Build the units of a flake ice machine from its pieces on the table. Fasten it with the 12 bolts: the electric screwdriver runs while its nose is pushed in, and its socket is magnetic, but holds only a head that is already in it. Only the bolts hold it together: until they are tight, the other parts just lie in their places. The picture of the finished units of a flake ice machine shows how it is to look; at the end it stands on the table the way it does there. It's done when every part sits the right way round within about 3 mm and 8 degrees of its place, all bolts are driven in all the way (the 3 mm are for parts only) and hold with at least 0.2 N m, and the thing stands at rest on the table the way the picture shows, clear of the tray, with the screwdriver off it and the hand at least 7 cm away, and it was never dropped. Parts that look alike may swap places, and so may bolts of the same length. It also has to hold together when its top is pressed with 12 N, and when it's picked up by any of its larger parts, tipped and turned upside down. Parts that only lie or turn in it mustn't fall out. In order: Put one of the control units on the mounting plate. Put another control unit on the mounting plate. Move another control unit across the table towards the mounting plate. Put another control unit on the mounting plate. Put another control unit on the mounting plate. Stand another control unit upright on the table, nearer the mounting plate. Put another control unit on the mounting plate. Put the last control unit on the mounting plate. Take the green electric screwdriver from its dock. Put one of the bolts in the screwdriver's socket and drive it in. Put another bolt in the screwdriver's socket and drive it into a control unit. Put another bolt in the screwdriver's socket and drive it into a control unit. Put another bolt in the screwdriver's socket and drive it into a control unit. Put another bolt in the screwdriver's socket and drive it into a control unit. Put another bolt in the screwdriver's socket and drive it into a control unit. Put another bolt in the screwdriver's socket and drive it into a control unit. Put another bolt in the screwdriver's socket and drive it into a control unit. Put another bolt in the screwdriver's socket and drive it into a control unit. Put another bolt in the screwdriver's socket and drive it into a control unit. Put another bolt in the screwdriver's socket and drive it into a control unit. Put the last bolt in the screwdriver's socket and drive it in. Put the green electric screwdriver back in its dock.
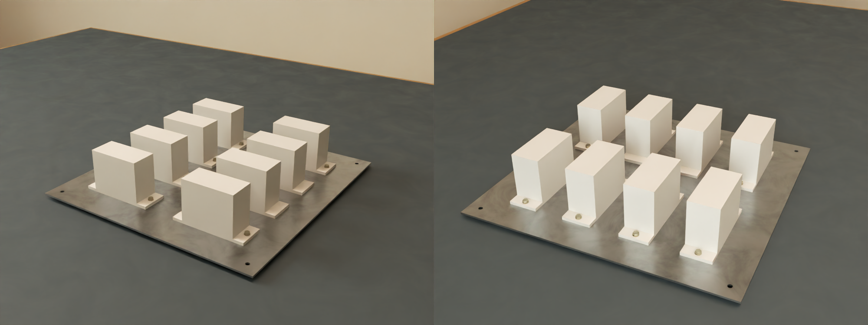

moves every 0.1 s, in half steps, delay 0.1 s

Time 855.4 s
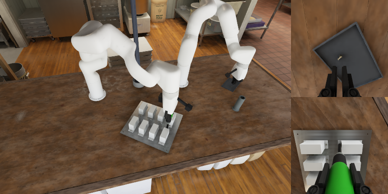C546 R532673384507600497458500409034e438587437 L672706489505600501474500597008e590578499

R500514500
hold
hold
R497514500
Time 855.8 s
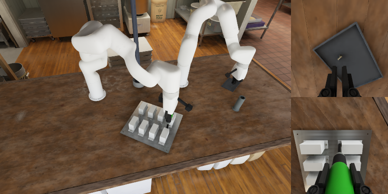C546 R533673384507600497458500409034e438588437 L672706489505600501474500597008e590578499

hold
hold
hold
hold
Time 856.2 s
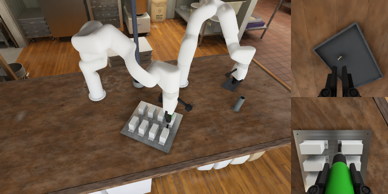C546 R532673384507600497458500409034e438588437 L672706489505600501474500597008e590578499

R498514501
hold
R497516500
hold
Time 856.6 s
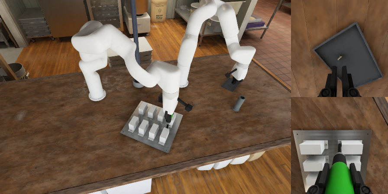C546 R532673384507600497457500409034e438588437 L672706489505600501474500597008e590578499

R499516498
hold
hold
hold
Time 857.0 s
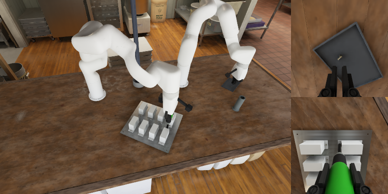C546 R533673383507600497458500409034e438588437 L672706489505600501474500597008e590578499

hold
hold
hold
hold
